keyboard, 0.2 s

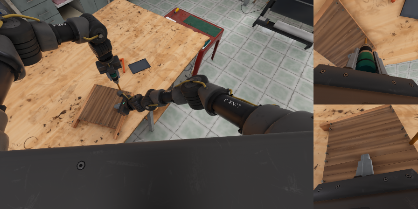R -246 746 350, -75 63 20, 26 0 97, 0. L -238 611 471, 0 100 -1, 92 0 40, 35. Base. Camera 793, 0 90 44, 100 0 0

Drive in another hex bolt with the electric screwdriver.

L> f1 x15
